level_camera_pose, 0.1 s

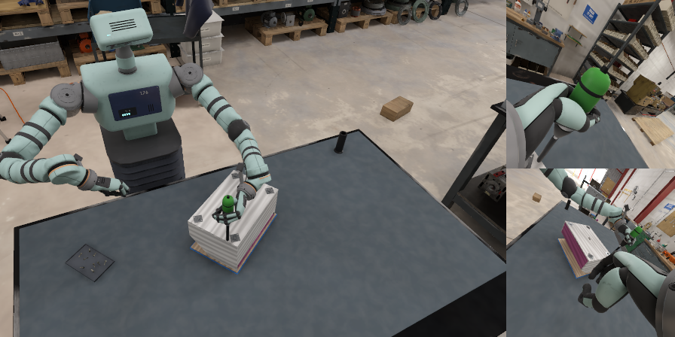R -392 854 748, 3 98 21, 100 -4 6, 5, tips 15 27 90, 15 52 91, 5 37 62. L -71 837 662, -92 21 -33, -36 -10 93, 0, tips 13 -35 103, 18 -39 103, 4 -38 102. Base. Camera 1151, 4 69 72, 100 -5 0
R402714437503598521600496506005t500500500i500500500m500500500 L482709415408521467464490593000t500500500i500500500m500500500 B500500500

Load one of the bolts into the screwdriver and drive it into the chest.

Rt500501500 L482710416408521467464490593000t507482492i498519488m500502499
